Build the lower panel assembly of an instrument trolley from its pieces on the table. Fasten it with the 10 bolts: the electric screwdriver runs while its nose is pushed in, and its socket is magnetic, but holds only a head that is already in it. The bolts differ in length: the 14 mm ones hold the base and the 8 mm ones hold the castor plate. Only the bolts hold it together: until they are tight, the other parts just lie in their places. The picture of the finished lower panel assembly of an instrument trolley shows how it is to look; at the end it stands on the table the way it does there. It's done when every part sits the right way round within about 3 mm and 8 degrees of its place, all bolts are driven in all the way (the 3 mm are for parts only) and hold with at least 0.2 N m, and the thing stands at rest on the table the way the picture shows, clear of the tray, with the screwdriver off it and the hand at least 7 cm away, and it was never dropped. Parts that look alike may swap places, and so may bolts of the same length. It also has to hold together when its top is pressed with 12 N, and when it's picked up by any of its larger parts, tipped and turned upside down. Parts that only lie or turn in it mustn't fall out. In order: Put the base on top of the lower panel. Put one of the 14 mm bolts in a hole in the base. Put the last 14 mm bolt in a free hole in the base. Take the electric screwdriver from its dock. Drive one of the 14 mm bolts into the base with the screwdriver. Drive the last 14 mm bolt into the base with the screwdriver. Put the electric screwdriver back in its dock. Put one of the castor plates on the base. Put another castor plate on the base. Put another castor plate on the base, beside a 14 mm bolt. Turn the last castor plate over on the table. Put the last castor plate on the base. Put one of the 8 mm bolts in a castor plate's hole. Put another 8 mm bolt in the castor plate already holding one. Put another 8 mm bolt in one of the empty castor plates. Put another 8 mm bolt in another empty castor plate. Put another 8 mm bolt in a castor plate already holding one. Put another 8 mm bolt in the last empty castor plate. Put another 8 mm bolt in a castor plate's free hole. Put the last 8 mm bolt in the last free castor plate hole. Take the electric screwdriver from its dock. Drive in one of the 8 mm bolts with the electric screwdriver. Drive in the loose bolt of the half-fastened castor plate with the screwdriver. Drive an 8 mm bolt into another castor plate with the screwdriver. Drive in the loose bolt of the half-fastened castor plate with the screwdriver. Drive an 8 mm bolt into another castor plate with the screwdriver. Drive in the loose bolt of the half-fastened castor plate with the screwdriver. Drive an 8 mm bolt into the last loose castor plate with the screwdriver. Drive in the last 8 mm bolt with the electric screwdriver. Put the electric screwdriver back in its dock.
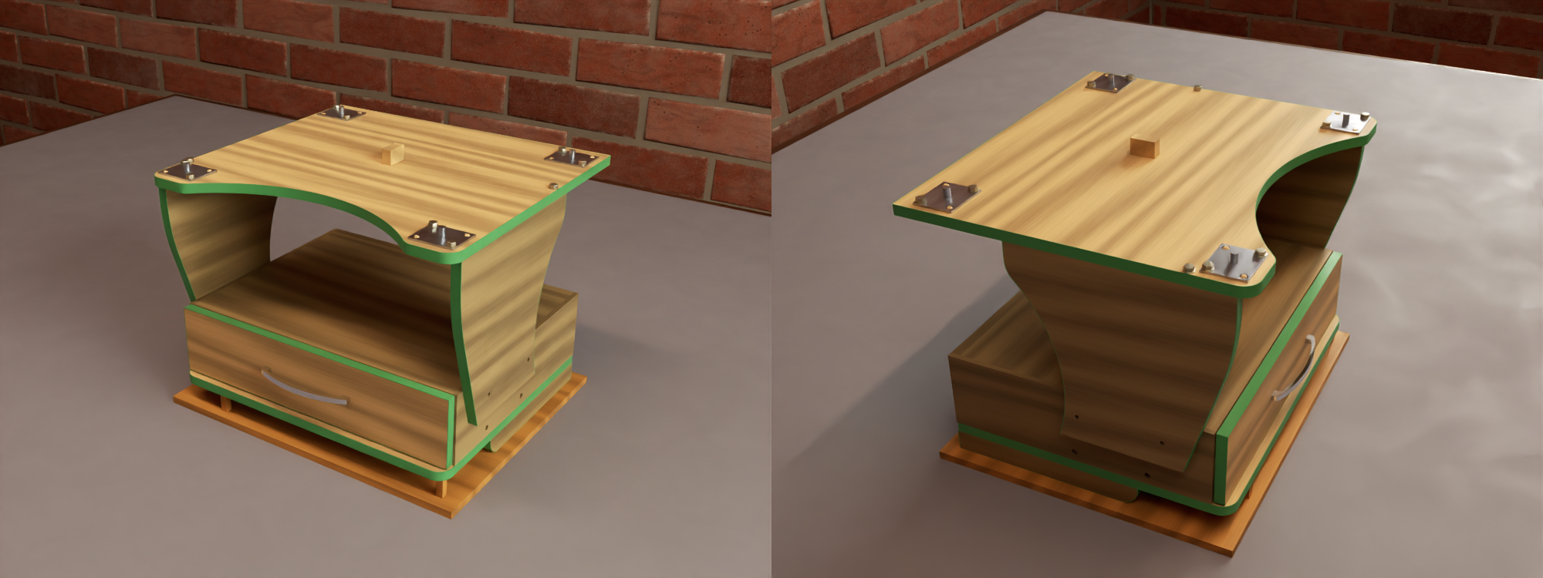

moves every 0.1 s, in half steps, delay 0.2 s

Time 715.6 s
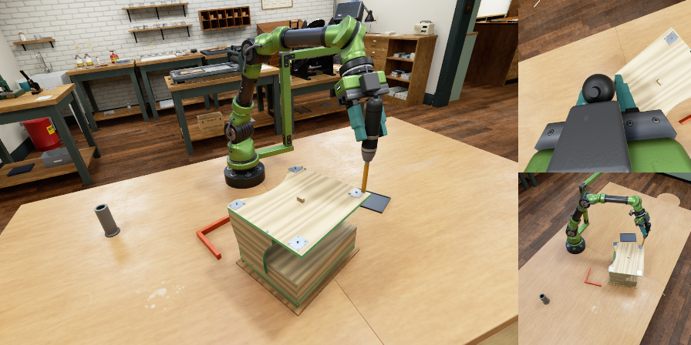C530 R556561386513584448402501478036e498523474

R502498499
R500490500
R496482508
R488470518
R472462537
R460468551
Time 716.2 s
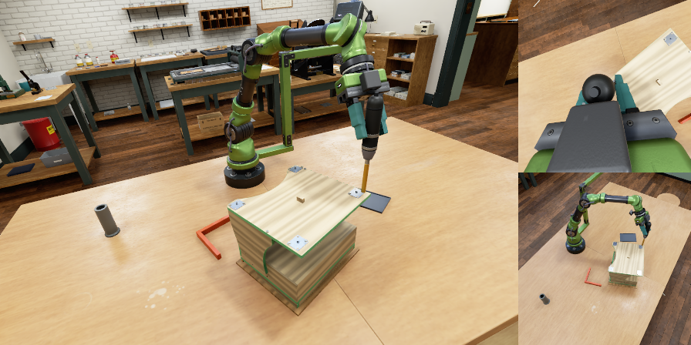C530 R556559387513584448402501478036e497522475

R446478566
R437488577501500502500
R433498582
R435508581
R437512577501500502500
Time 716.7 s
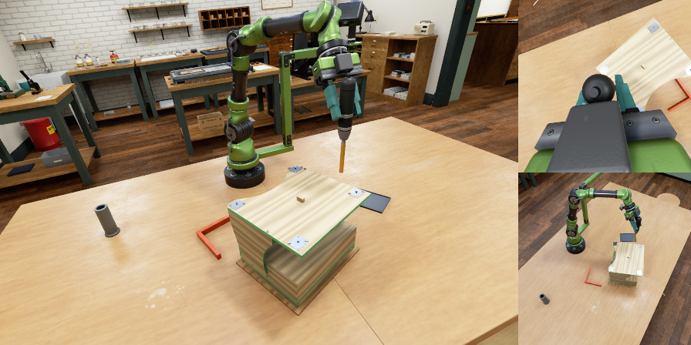C530 R542553403513584448403501478036e480516491

R441512569
R454510553
R471506535
R487502519
R494500509501500502500
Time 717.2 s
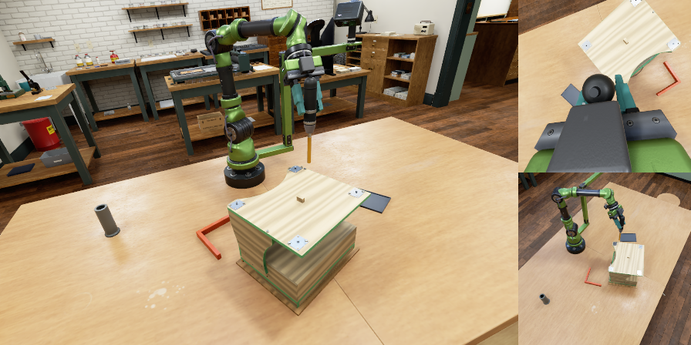C530 R528556421512585448403500478036e464516505

hold
R500498500
hold
hold
hold
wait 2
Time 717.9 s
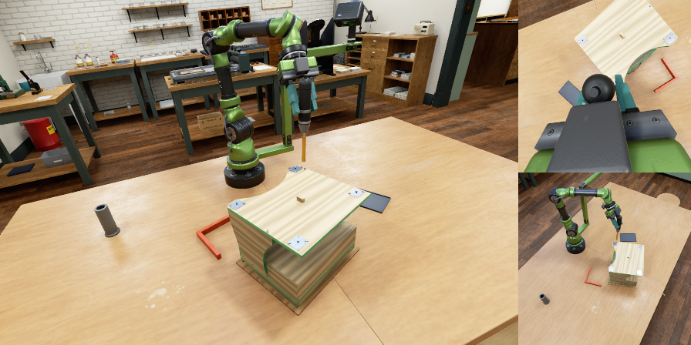C530 R526556422512585449403500478036e464516505

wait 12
R498500497
R495500496499500498500
R494502495
R493502493
R493502493499500498500
R495504496
R496506498
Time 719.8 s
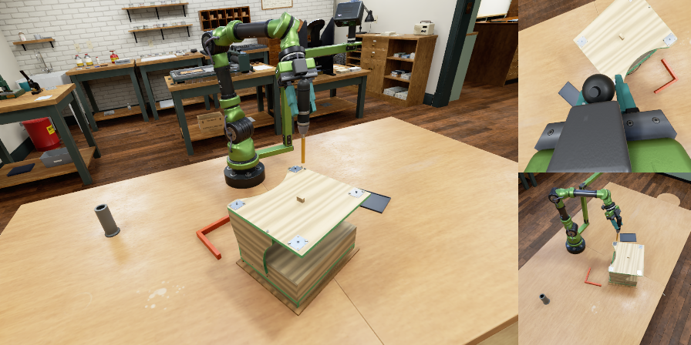C530 R525557421512585448403501478036e463516506

R499506498
R500504500
R500504500
hold
R498500501
